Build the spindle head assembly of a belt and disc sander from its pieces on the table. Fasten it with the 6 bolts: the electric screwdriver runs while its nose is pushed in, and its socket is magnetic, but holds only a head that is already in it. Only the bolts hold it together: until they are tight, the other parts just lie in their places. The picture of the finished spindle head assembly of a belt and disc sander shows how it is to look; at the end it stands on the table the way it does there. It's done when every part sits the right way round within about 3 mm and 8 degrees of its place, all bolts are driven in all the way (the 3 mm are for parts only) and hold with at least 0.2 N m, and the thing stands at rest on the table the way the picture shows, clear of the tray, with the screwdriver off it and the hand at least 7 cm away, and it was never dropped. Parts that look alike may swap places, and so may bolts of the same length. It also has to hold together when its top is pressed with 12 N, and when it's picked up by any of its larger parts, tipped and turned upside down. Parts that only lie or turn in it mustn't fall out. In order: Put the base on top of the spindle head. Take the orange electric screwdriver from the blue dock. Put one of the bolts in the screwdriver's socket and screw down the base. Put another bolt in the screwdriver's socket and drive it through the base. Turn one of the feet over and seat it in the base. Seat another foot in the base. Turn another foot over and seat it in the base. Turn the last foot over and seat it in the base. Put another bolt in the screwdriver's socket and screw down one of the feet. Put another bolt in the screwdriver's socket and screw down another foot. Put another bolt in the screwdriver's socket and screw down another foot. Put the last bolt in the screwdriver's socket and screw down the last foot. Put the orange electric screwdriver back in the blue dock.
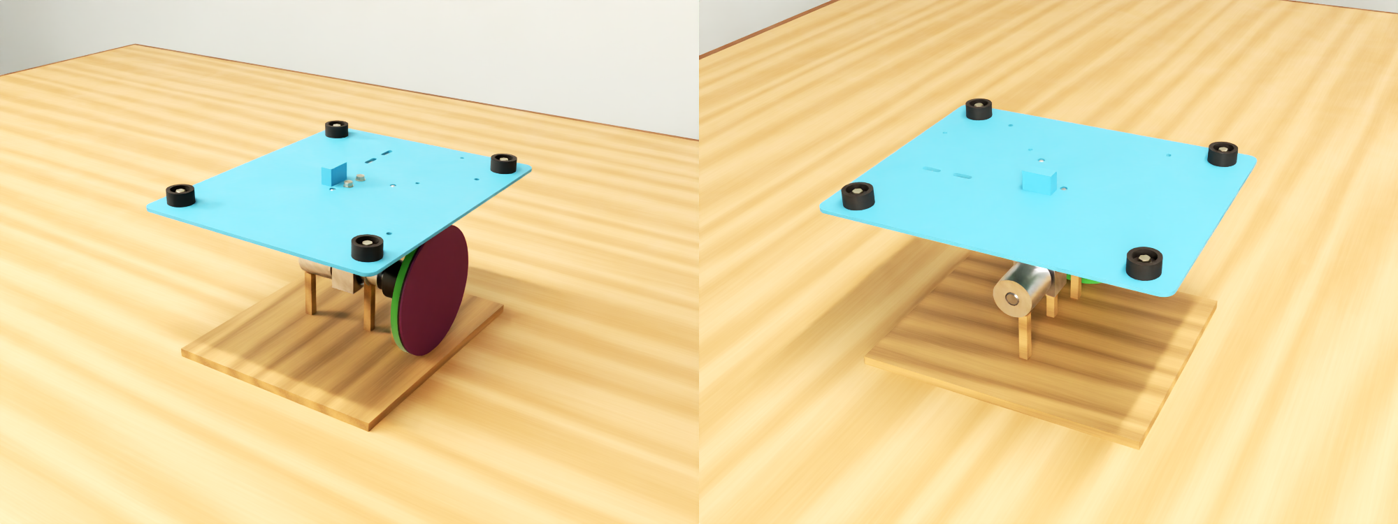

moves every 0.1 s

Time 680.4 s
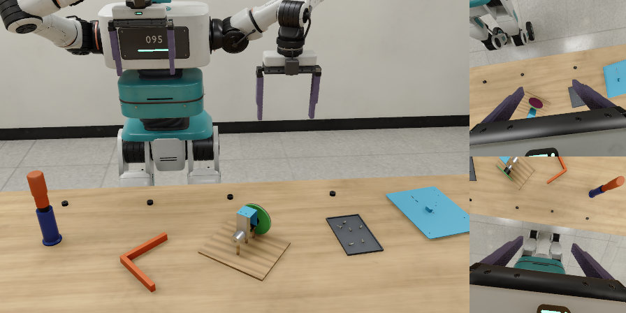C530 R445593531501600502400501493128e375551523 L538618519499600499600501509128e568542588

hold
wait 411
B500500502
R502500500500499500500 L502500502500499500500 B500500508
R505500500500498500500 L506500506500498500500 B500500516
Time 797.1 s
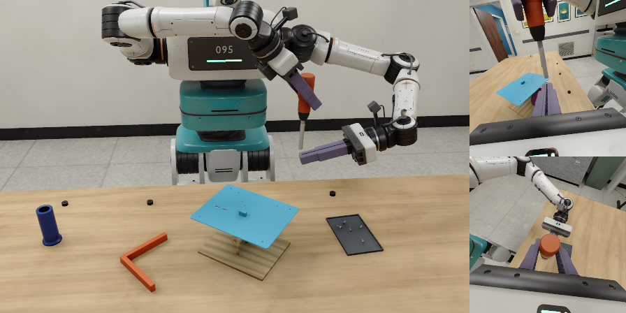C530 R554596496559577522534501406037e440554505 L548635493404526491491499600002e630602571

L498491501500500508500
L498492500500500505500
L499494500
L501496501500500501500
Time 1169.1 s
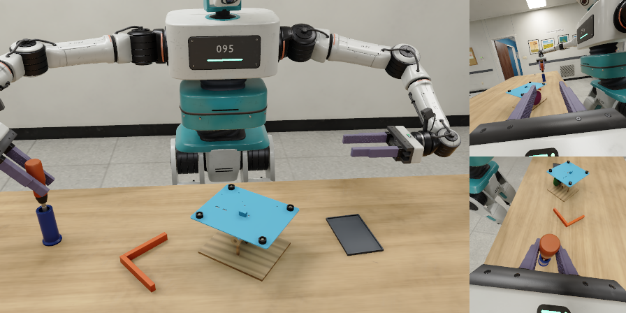C530 R396641470563577506510500400037e367584539 L580632504400500490490499600060e632597576

R498514499e502500497
R498511499
R499509500
R500507500
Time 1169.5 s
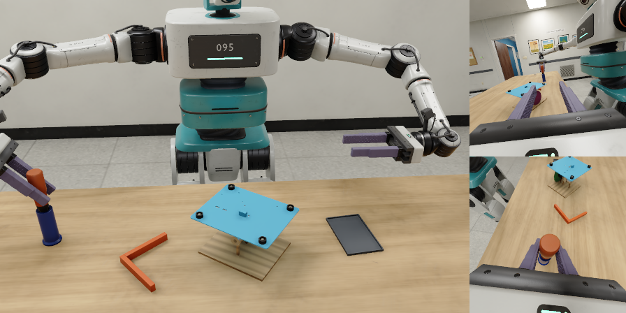C530 R395648469563577506510500400037e367585538 L580632504400500490490499600060e632597576

hold
hold
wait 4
R500500499500500501533
hold
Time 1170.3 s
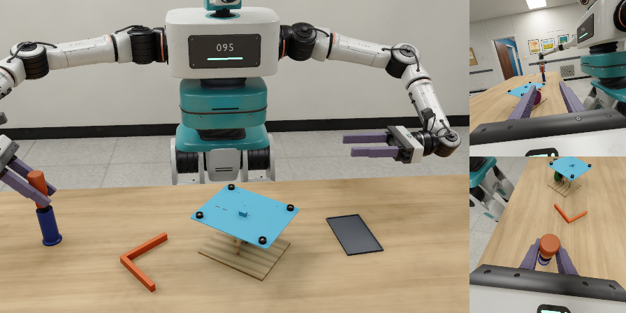C530 R395648470563578506510500400037e368585538 L580632504400500490490499600060e632597576

hold
hold
hold
hold
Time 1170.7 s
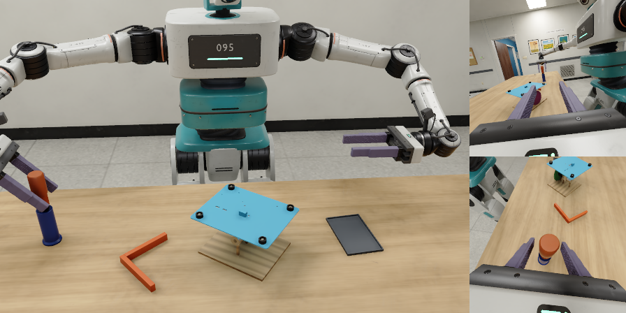C530 R395648469563578506509500400070e368585537 L580632504400500490490499600060e632597576

hold
hold
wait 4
R499498500
R499494500
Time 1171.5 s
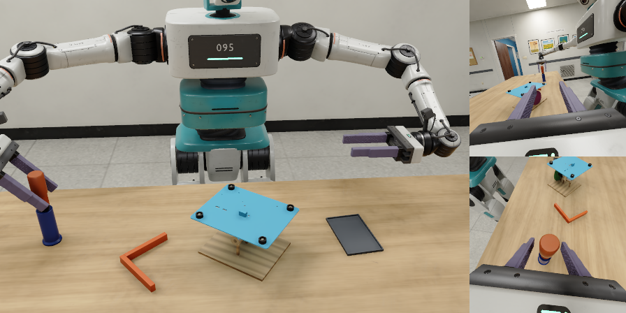C530 R395648469563578506510500400070e368585538 L580632504400500490490499600060e632597576

R500487500
R501477501
R501470501
R501467501
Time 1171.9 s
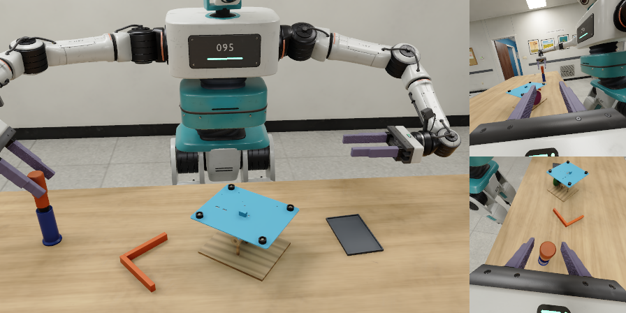C530 R395637470562578506509500400070e367583539 L580632504400500490490499600060e632597576

R501468501
R500469500
R499474499
R499482499
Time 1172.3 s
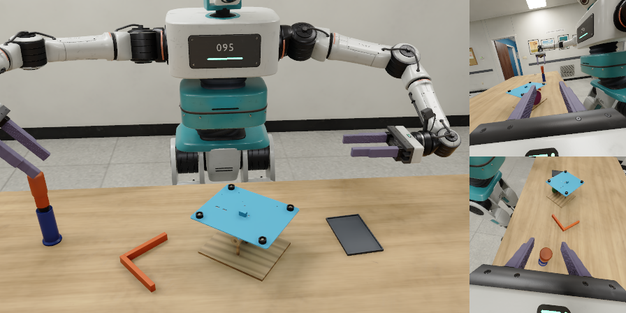C530 R395624469562578506509500400070e367579539 L580632504400500490490499600060e632597576

R499490500
R500495500
hold
hold
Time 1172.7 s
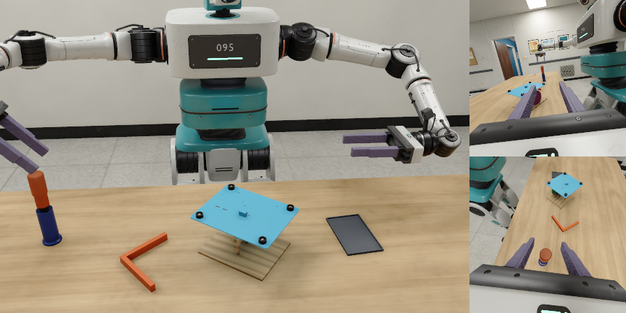C530 R395622469562578506509500400070e367579539 L580632504400500490490499600060e632597576

hold
hold
hold
hold
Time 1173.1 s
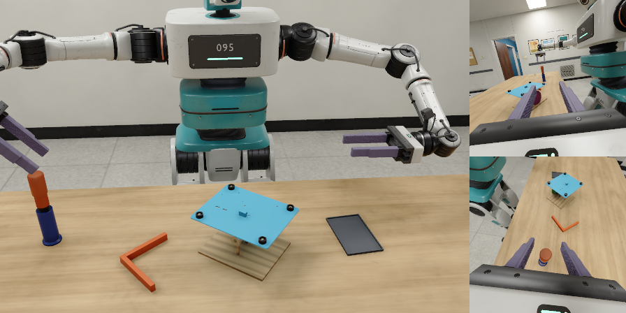C530 R395622469563578506510500400070e367579539 L580632504400500490490499600060e632597576

hold
hold
hold
hold
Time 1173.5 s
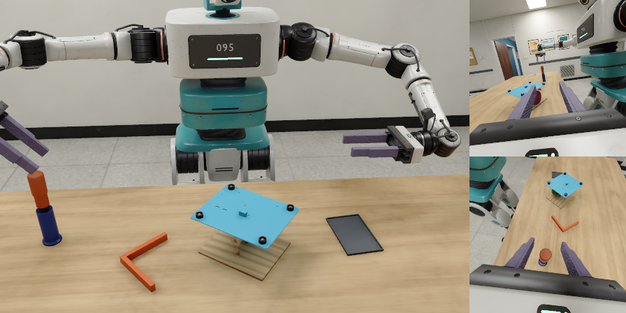C530 R395622469563578506510500400070e367579539 L580632504400500490490499600060e632597576

done
